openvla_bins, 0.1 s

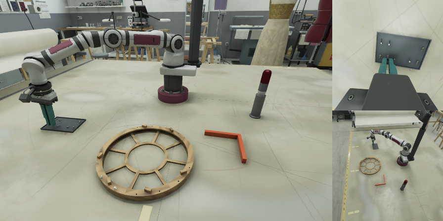R -476 50 713, -10 86 50, 99 15 -6, 6. Camera 418, -1 -87 -49

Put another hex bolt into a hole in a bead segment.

133 125 117 124 126 128 0
